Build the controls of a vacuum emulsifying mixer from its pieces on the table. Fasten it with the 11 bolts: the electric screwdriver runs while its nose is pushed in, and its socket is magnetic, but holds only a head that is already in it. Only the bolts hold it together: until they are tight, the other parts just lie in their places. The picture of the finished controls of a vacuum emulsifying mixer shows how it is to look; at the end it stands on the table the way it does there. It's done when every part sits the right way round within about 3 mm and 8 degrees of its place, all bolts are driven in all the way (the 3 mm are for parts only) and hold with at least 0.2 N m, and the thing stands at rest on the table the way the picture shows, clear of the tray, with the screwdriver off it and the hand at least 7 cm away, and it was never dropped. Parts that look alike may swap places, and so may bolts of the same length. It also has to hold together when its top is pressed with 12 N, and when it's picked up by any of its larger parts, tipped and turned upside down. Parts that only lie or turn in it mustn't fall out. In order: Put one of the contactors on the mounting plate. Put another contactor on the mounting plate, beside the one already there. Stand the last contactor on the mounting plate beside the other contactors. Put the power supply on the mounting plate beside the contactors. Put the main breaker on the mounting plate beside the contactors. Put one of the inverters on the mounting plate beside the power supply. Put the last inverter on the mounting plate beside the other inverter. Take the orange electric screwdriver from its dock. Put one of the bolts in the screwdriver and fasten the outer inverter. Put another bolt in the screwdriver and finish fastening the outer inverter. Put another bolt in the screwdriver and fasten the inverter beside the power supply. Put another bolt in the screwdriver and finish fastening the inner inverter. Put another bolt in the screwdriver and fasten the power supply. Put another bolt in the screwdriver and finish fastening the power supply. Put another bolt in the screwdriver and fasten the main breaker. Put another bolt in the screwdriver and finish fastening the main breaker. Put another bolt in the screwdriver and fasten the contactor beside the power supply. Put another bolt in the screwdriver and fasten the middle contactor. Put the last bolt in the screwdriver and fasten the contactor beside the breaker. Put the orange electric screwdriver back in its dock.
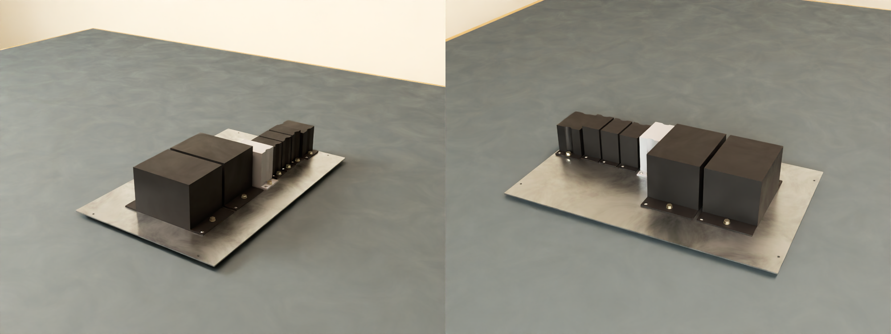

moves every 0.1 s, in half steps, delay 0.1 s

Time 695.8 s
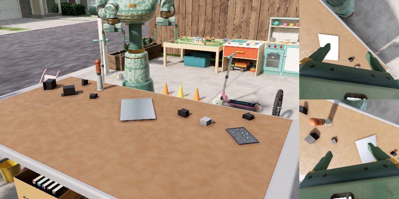C522 R441579689500600500600500496110e416532756 L522570682500600500600500496110e531533752

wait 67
B500502495
B499506487
B498511477
B497515467
B497519458
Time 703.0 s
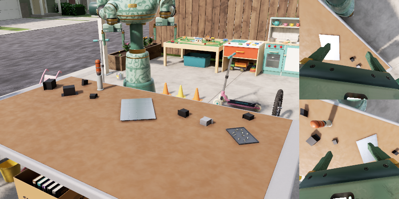C522 R440579691500600500600500491110e417532759 L521570680500600500600500491110e532533750

B496523450
B496526442
B496530434
B495533428
B495535424
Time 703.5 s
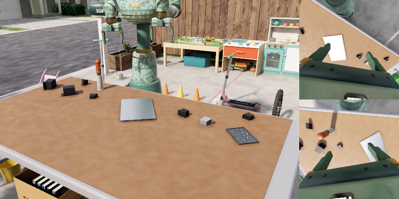C522 R438579700501600500596499471110e428532770 L515570673500600500596500471110e540533740

B495536420
B495538417
B495539415
B495539415
B495539416
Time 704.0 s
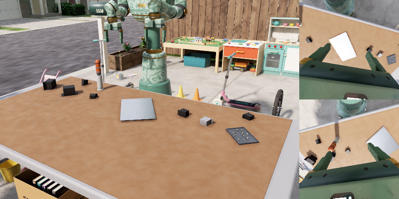C522 R438578713500600500583500444110e449532782 L504570664500600500583500444110e547533722

B495538418
B495536421
B496534426
B496532431
B496528438
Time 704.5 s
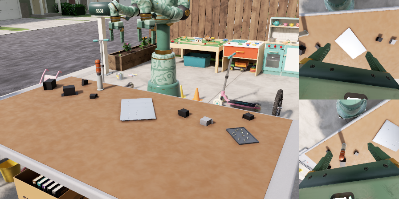C522 R442578724500600500564500423110e472532788 L491570659500600500564500423110e549533702

B496525445
B497521453
R499500502 B497517462
B497513472
B498509481
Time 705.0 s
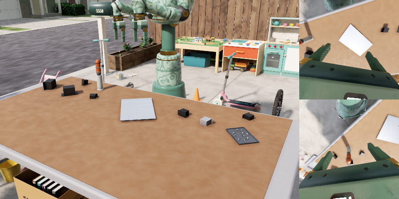C522 R446579731500600500550500413110e488532788 L483570658500600500550500413110e547533689

B499504491
hold
hold
hold
hold
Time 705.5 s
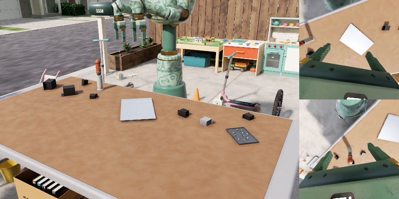C522 R446579732500600500548500412110e491532788 L482570658500600500547500412110e546533687

hold
hold
hold
hold
hold
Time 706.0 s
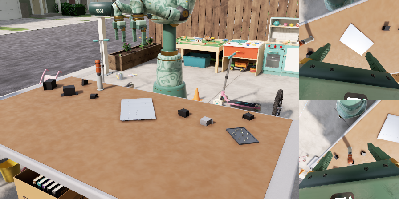C522 R446579732500600500548500412110e491532788 L482570658500600500547500412110e546533687

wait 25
L497500501
L486500507501504503500
L466500515504510506500e493496477
L448500526505514509500e488494459
L435504535506518512500e483490448
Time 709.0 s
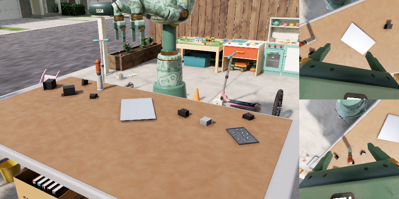C522 R446579732500600500548500412110e491532788 L478570660498600501545502410110e545532685

L431510543507522512500e479486437
L438518542509524509500e478478425
L452530537511522505500e478470416
L470544521511518501500e480462411
L493556497508510497500e484456408
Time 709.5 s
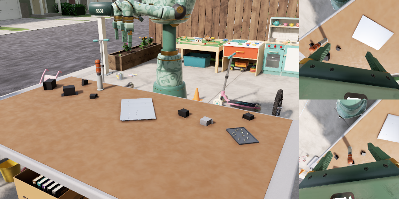C522 R446579732500600500548500412110e491532788 L462575670492599508527510404110e539528668

L514562467503502493500e488450408
L530564437500494491500e494444411
L541560409497486492500e499442418
L547552387494480493500e504442427
L549542377492476494500e508444437
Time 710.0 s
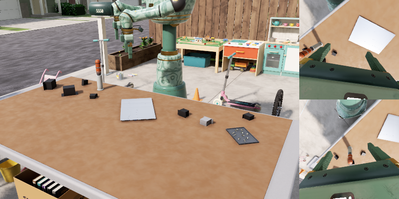C522 R446579732500600500548500412110e491532788 L466590659498599510527510404110e536515646

L548528379490476498500e510450447
L544516393489480499500e512458457
L536508415491484500500e510470469
L525504443494488499500
L511500472
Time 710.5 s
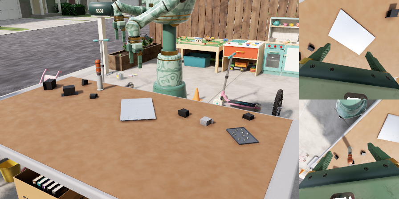C522 R446579731500600500548500412110e491532788 L478598631500600502545502411110e538503633

L503500493
hold
hold
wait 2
R499500497500498500500
R498504486496490500500
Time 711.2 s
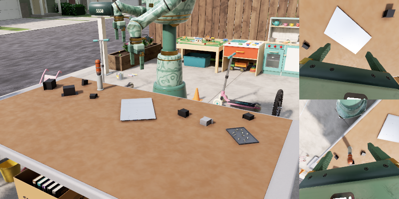C522 R446579731500600500548500412110e491532788 L479598627500600500547500412110e539502633

R497512470492476498500e458496513
R494522462490462498500e428490521
R487534467491454496500e408482527
R477546487493452492500e393472534
R459558521496456489500e383458542
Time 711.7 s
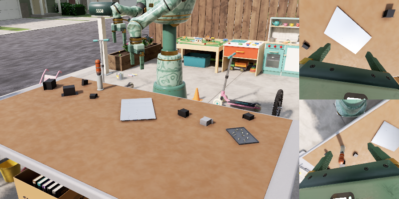C522 R445583724503600495568494426110e478530791 L479598627500600500547500412110e539502633

R432564559500464491500e379444549
R402558595503478495500e384432553
R375546624504492500500e396426557
R356528640505502504500e411424557
R356508640505508509500e430428553
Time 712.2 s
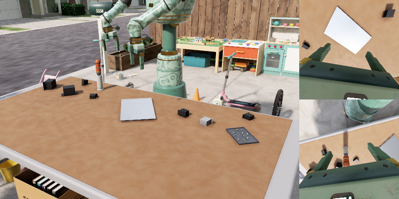C522 R425598741509600498584491446110e449516802 L479598627500600500547500412110e539502633

R373494623503512512500e450438545
R404488596501512512500e469454534
R444488558501508507500
R477492525
R496498505
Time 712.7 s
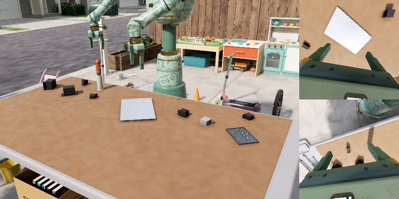C522 R397598769501600500580499440110e437502812 L479598627500600500547500412110e539502633

hold
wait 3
L500498500
hold
hold
R502498501e495500511 Le502500492
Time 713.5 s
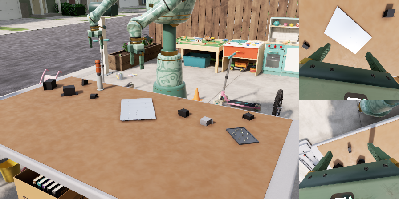C522 R396598769501600500580500439110e437502812 L479598627500600500547500412110e539502633

hold
Re494506513 Le507506490
hold
R500500500500500500500e496512514 Le509512491
hold
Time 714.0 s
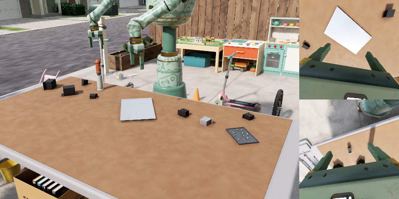C522 R396598769501600500580500439110e436503814 L479598627500600500547500412110e540503631

Re494514517 Le510514487
R500496500e494512517 L500496500
Re495518520 Le510516487
Re495514515 Le508514488
Re495516515 Le508516488
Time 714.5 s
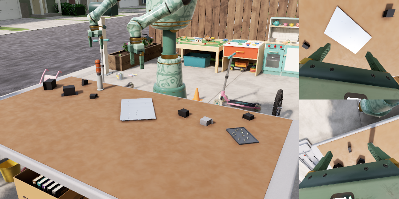C522 R396597769500600500580500440110e435506818 L479598627500600500548500412110e542506628

Re495516515 L500498500e509518486
Re494518517 Le508520488
Re494520517 Le510520489
Re495520515 Le508520488
Re495520515 Le508520488
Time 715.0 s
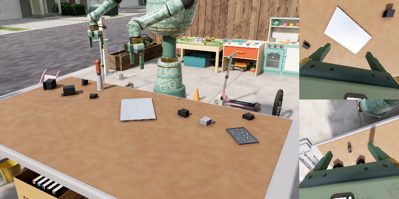C522 R396598769500600500580500439110e433511823 L479598627500600500547500412110e545511625

Re493522514 Le509522486
Re495524515 Le509524486
Re493524514 Le508524488
Re493524514 Le508524488
Re494524513 Le508526488
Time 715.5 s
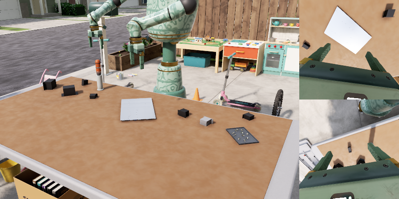C522 R396598769500600500580500439110e432517827 L479597627500600500548500412110e547517622

Re494526513 L500498500500500500500e507526490
R500498500e494526513 Le505526489
Re494528513 Le505526489
Re494528513 Le505528489
Re493528510 Le503528488
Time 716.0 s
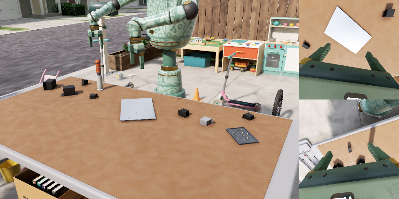C522 R396597769500600500580500440110e430524830 L479597627500600500548500412110e549524619

Re493528510 Le503530488
Re493528510 Le503530488
Re491528509 Le501530489
Re491528509 Le501528489
Re492530507 Le501530489
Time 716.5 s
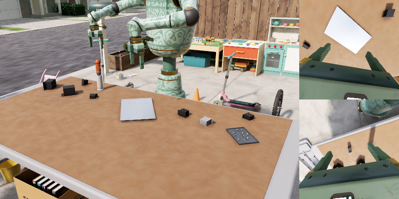C522 R396597769500600500580500440110e429531833 L479597627500600500547500412110e550531616

Re492530507 Le501530489
Re490528506 Le499528488
Re490528506 Le499528488
Re490528506 Le498528490
Re491528505 Le498528490
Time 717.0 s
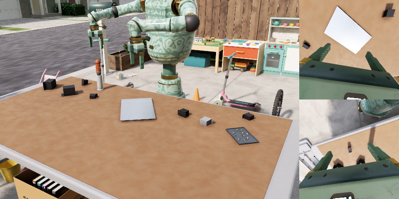C522 R396597769500600500580500440110e427538834 L479597627500600500547500412110e550538614

Re491526505 Le498528490
Re492526503 Le497526492
Re492524503 L500502500e497526492
Re492524503 Le496524494
Re493524501 Le496524494
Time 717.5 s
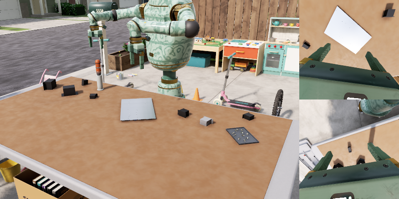C522 R396597769500600500580500440110e425545835 L479598627500600500547500412110e550545612

Re493522501 Le496522494
R500502500 Le496522494
Le495520496
Re496518500 Le495518496
R502500501 L502500501e495518496
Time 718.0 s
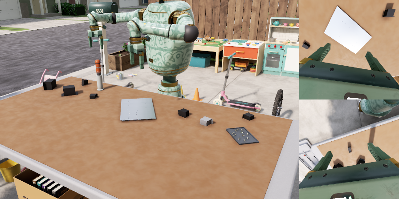C522 R396597769500600500580500439110e423550836 L479597627500600500547500412110e549551610

hold
Re496514500 Le495516496
hold
Re494516499 Le495516496
L500500500
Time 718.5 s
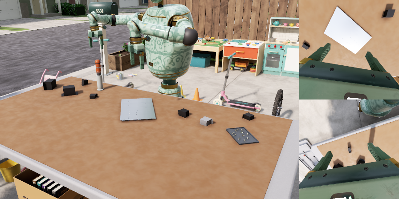C522 R396597769500600500580500440110e422554836 L479597627500600500547500412110e548555609

hold
R500500500e497508501 Le496508498
hold
hold
hold
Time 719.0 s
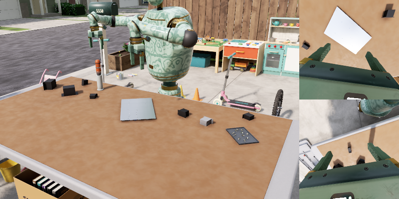C522 R396598769500600500580500440110e421557835 L479598627500600500547500412110e548557609

hold
hold
R500500500
hold
hold
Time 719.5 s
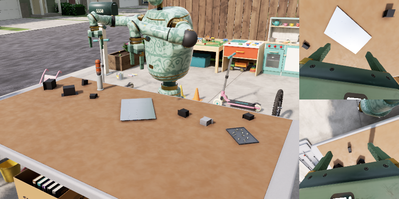C522 R396598769500600500580500440110e421556835 L479598627500600500547500412110e548557609

hold
L500498500
R500498500e497508501 Le496508498
hold
R502498501e494516499 L502498501e495516496
Re492518498 Le494518495
R502500501e490524498 L502500501e492524494
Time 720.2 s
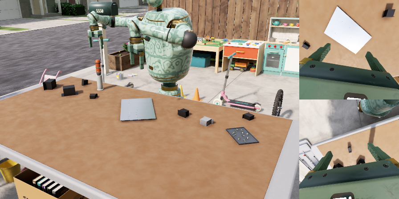C522 R396597769500600500580500440110e421558835 L479597627500600500548500412110e547559608

R498498499
R500500500e493516497 L500500500e493516497
L502502501
R502504501
hold
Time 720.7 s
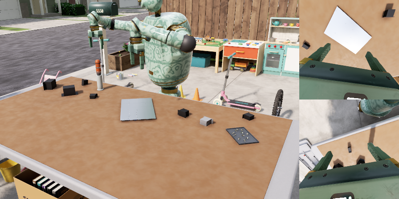C522 R396598769500600500580500440110e419563835 L479598627500600500547500412110e546564607

hold
L502500501
hold
hold
hold
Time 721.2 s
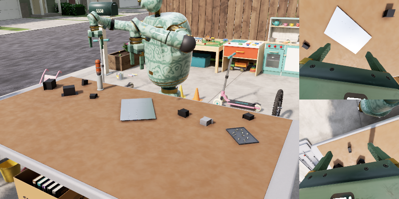C522 R396598769500600500580500440110e419563835 L479598627500600500547500412110e546563607

hold
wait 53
R500502500497500501484
R497512496494500504500
R490530493489500508483
R482550487482500514500
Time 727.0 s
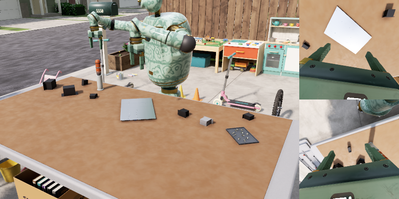C522 R396599769499600498580499440094e419564835 L479598627500600500547500412110e546564607

R475570482475500521484
R471588477466500526500
R466598473461500530484
R461598470458500533500
R459598470458500533500
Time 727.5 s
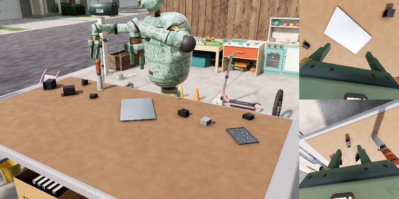C522 R389619764482595475579499439046e426573844 L479598627500600500547500412110e546564607

R462598473458500533500
R468594478460500532500
R475582479464498529500
R482564482472498522500
R488544488482500516500
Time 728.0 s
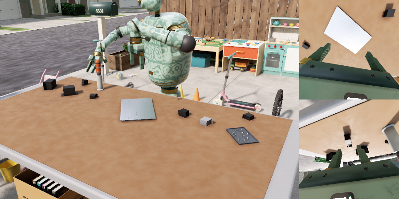C522 R379643757459573446580500439046e433581849 L479598627500600500547500412110e546564607

R494526495489500510500
R496512498494500504500
hold
R500498500
hold
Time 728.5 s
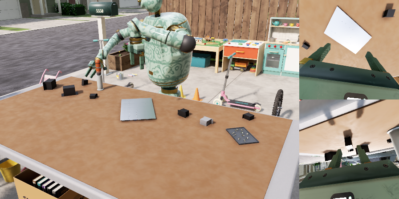C522 R377650755454564439580500440046e434586848 L479598627500600500547500412110e546564607

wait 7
R501502498
R496506494
R490512489500498500500
R483520481500496500500
R479526475500496500500
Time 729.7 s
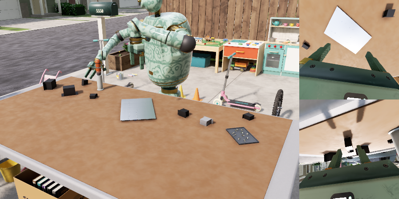C522 R376651753455564438580500441046e433588847 L479598627500600500547500412110e546564607

R478530472500496500500
R482526474
R488520479
R491512487
hold
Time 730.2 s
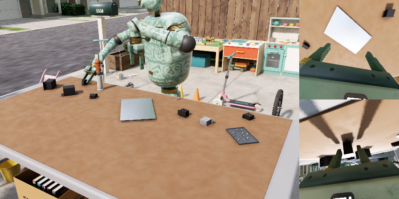C522 R371658746456564437582500442046e429594839 L479598627500600500547500412110e546564607

hold
R502498501500500500460
R502498501500500500460
R500498500500500500465
hold
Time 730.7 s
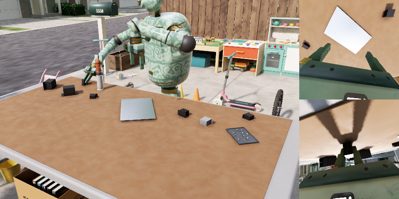C522 R371658746456564437582500442022e429595838 L479598627500600500547500412110e546564607

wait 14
R502496501
R502488501
R502472501
R500450500
R499434502e495462515
R501428503
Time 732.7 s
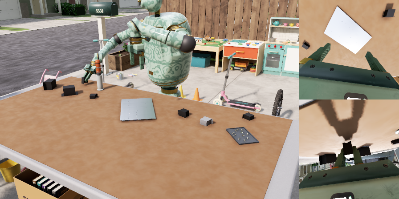C522 R371653746456564437582500442022e428592840 L479598627500600500547500412110e546564607

R501422503
R502412501
R503402499
R504392500
R504386502
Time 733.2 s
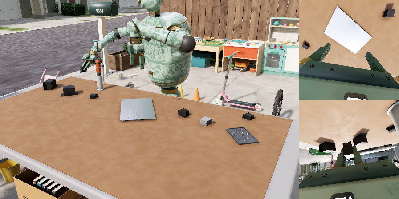C522 R371631747456564437582500442022e428582844 L479598627500600500547500412110e546564607

R502384501
R501388498
R499402497
R499422497
R498446499
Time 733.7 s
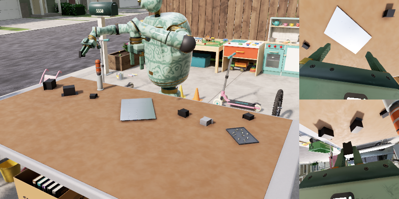C522 R372603747456564437582500442022e428574846 L479598627500600500547500412110e546564607

R497468501
R499486502
R500496500
hold
hold
hold
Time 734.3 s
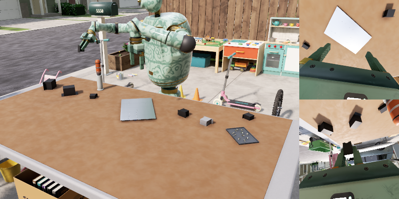C522 R371596747456564437582500442022e427572845 L479598627500600500547500412110e546564607

B500500501
B500501505
B500504514
B500507524
B500509533
B500511542
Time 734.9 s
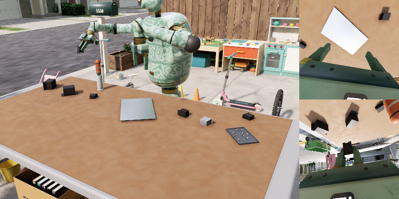C522 R372596737459564435585500447022e424572840 L486598623500600500552500414110e552564606

B500513551
B500515559
B499517566
B499518572
B499520577
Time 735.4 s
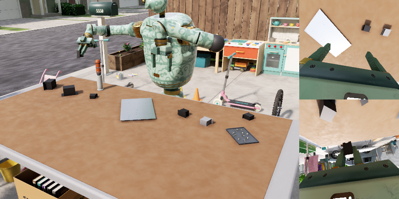C522 R382596698474564428594500465022e413572812 L516598610500600500568500427110e582564607

B500521580
B499522583
B499522585
B499522585
B499522584
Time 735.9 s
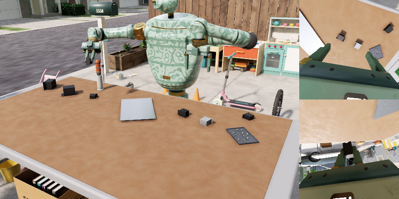C522 R410596648496564424600500494022e406572766 L564598602500600500587500450110e627564618

B499521583
B499520579
B499519575
B500518569
B500516562
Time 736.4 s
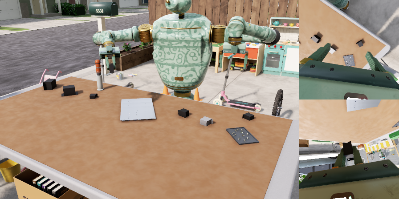C522 R450596608517564426597500523022e412572720 L610598609500600500597500477110e667564643

B500515555
B500513548
B500510539
B500507529
B500505520
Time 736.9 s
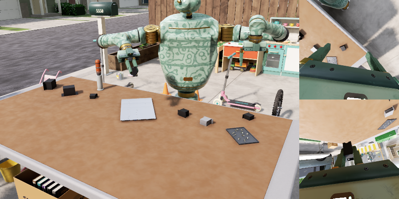C522 R479596590530564430592500539022e424572691 L637598619500600500600500494110e688564664

B500503510
hold
hold
hold
hold
